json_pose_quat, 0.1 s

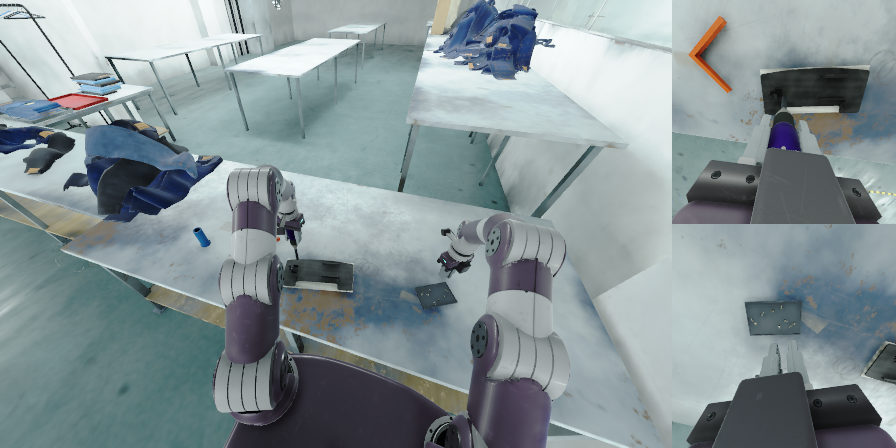R 555 -214 181, 0 0 -100, -62 79 0, 13. L 510 356 228, 0 0 -100, 1 -100 0, 37. Base. Camera 22 26 881, 67 22 -71, 31 -95 0
{"right": {"position": [0.555, -0.214, 0.181], "rotation": [0.001, 0.327, -0.945, 0.000], "gripper": 0.013}, "left": {"position": [0.510, 0.356, 0.228], "rotation": [0.002, 1.000, 0.003, 0.000], "gripper": 0.037}, "base": [0.000, 0.000, 0.000]}

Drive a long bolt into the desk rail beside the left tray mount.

{"right": {"position": [0.553, -0.213, 0.179], "rotation": [0.001, 0.347, -0.938, 0.000]}, "left": {"position": [0.510, 0.356, 0.229], "gripper": 0.000}}
